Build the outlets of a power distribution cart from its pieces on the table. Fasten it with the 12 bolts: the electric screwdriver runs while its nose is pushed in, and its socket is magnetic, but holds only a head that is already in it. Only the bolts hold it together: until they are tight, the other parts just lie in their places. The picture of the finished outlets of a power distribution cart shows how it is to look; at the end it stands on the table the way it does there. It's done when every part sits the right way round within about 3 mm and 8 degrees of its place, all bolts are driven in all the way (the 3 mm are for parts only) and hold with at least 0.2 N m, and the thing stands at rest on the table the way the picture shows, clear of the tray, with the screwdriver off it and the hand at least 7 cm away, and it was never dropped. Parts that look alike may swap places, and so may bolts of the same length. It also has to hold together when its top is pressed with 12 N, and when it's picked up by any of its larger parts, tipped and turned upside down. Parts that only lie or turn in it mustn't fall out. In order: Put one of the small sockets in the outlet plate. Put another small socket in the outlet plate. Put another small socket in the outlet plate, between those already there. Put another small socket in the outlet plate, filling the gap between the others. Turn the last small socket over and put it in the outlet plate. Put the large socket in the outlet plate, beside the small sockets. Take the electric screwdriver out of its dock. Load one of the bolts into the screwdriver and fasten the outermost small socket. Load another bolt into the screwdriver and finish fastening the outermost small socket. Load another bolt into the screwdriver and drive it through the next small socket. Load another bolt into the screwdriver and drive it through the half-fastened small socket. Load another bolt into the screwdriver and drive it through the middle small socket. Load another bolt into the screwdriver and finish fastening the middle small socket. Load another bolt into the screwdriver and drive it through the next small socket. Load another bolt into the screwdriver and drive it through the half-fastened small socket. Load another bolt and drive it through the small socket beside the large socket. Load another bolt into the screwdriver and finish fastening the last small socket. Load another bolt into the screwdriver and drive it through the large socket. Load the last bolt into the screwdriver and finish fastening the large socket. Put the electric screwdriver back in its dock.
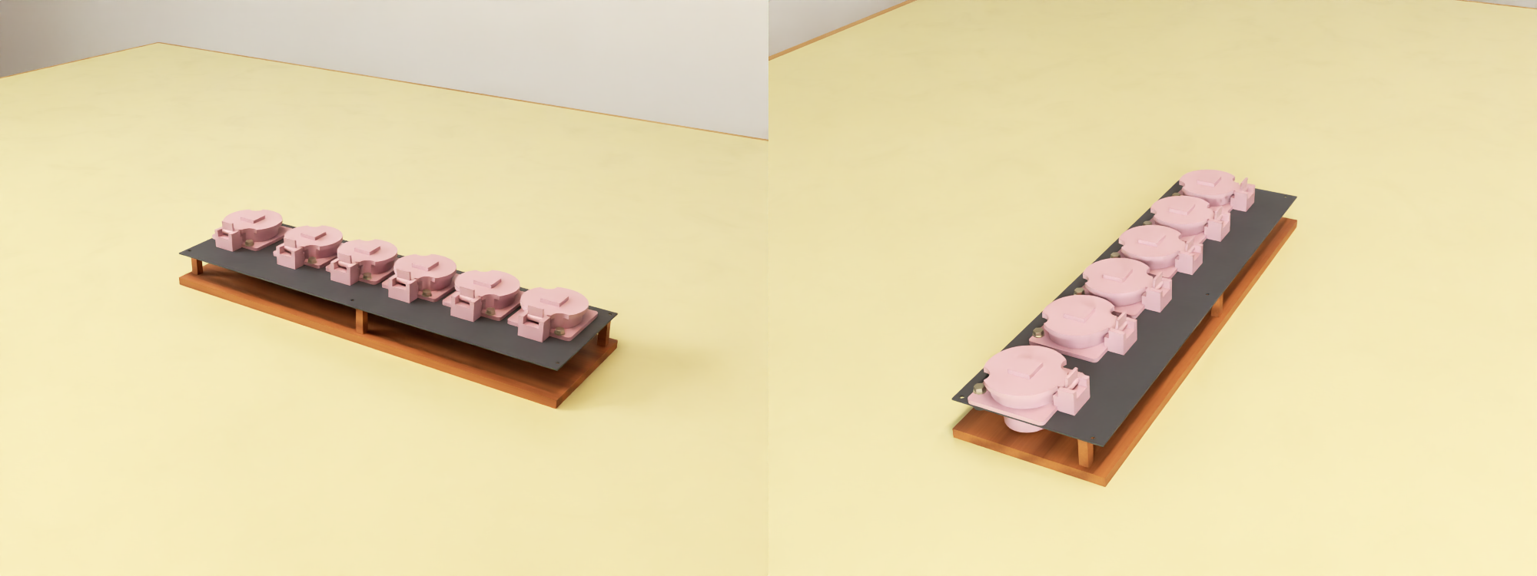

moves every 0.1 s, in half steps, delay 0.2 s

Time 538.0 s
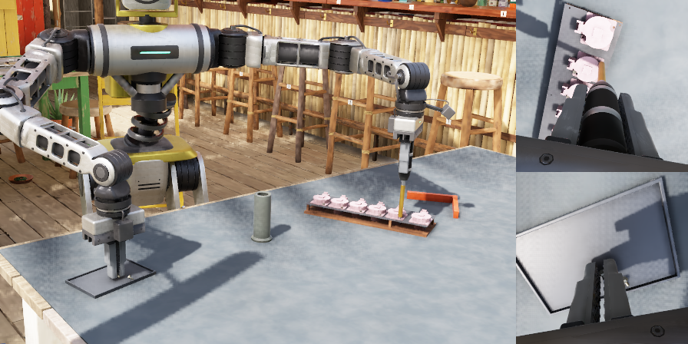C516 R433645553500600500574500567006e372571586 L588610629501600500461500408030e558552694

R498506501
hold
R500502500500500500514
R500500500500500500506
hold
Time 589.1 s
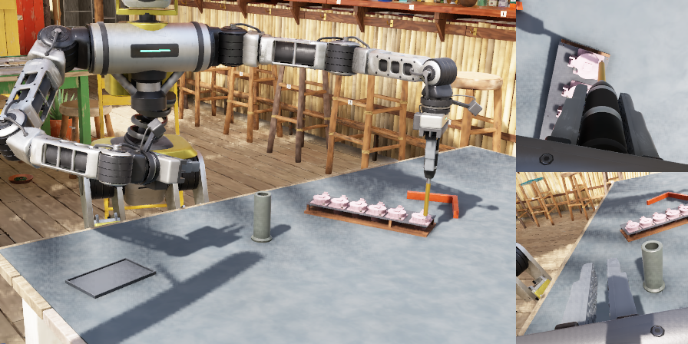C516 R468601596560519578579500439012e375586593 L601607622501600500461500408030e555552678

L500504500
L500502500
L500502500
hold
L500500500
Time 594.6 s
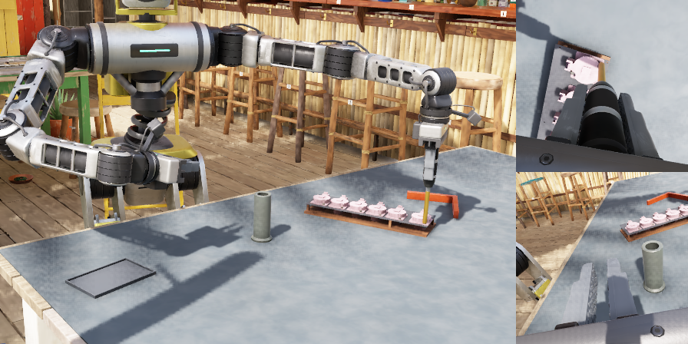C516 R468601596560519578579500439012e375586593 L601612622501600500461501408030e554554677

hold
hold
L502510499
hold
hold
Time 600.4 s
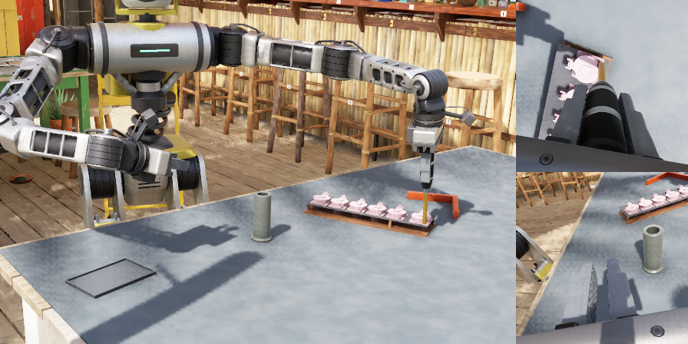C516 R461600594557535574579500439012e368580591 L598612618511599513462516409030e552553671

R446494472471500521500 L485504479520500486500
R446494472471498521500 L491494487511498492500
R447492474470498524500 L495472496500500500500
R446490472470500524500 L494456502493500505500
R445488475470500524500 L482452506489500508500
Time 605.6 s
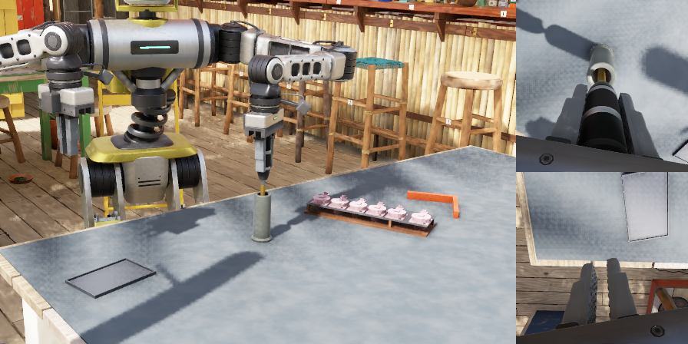C516 R409588569500600500579500439012e343549593 L505608610501600499461500408030e550554667

L500518500
L500510500
L500506500
hold
hold
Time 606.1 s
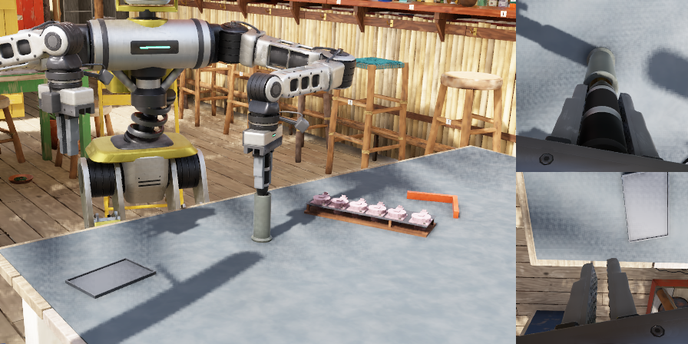C516 R409588569500600500579500439012e343549593 L505616610501600499461500408030e549558667

L500500500
hold
L498502501
L497502502
hold
L497502500
hold
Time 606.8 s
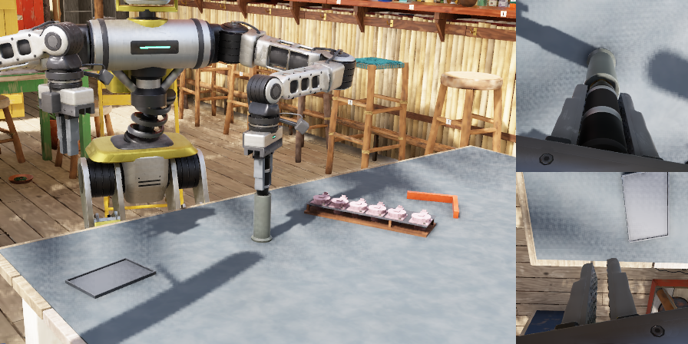C516 R409588569500600500579500439012e343549593 L505616610501600499461500408030e549558667

L497504500
hold
hold
L497502500
hold
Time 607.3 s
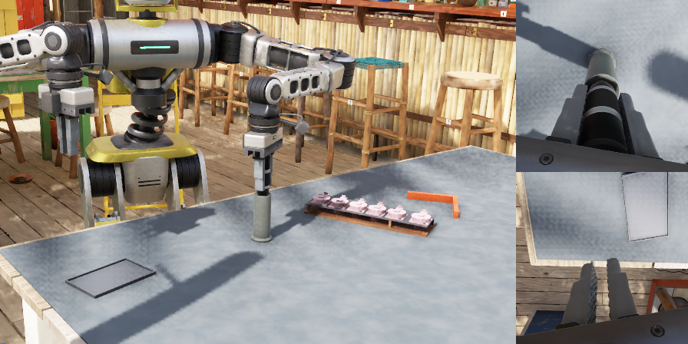C516 R409588569500600500579500439012e343549593 L505617610501600499461500408030e549558667

hold
L497504500500500500526
hold
hold
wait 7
L500498500
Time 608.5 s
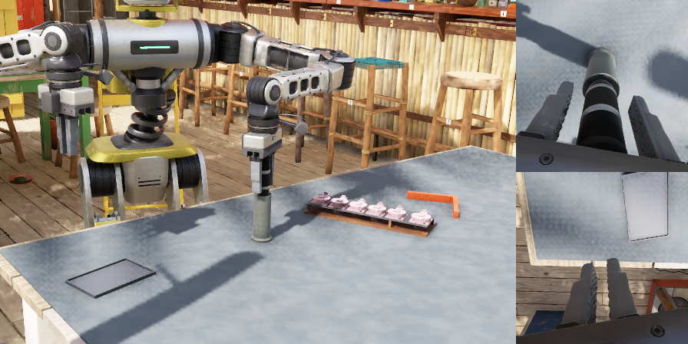C516 R409588569500600500579500439012e343549593 L505617610501600499461500408056e549558667

L500490500
L499474498
L499454498
L502434499
L501420502
L500416503
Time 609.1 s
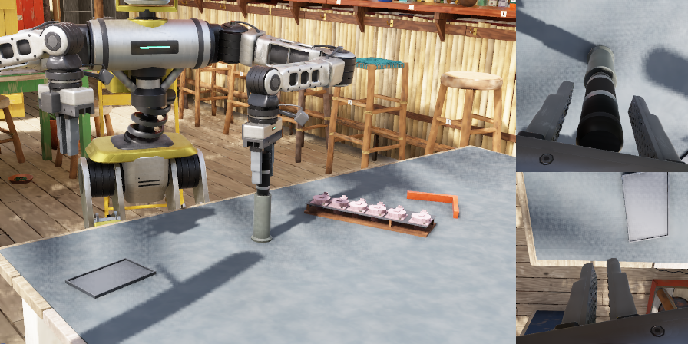C516 R409588569500600500579500439012e343549593 L505610610501600499461500408056e549556666

L498424501
L499442498e499468496
L499466498
L500484500
hold
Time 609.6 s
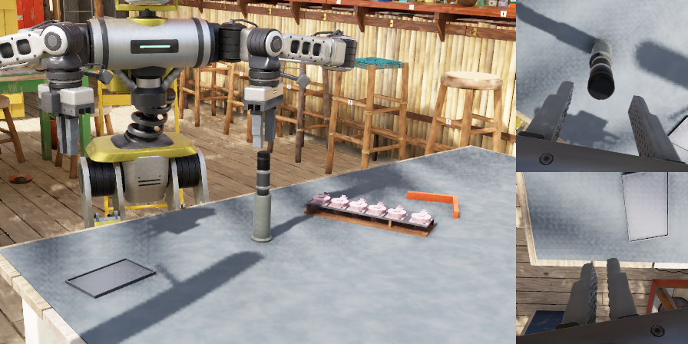C516 R409588569500600500579500439012e343549593 L505591610501600499461500408056e550547665

hold
hold
hold
hold
hold
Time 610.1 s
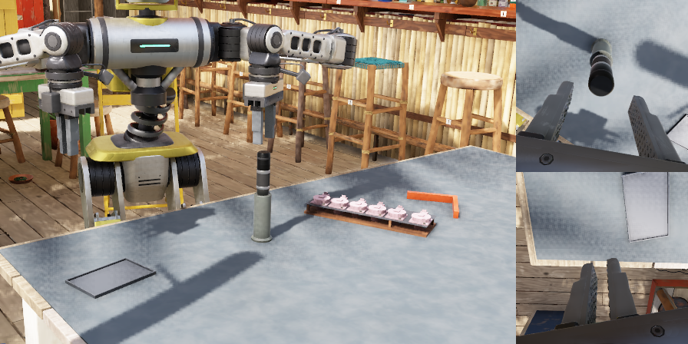C516 R409588569500600500579500439012e343549593 L505590610501600499461500408056e549546665

hold
hold
hold
hold
hold
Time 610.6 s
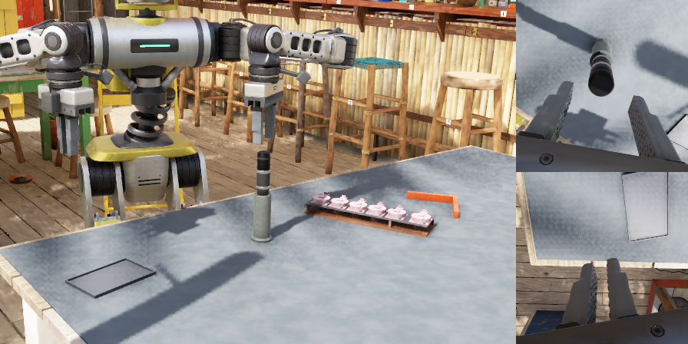C516 R409588569500600500579500439012e343549593 L505590610501600499461500408056e549546665

done
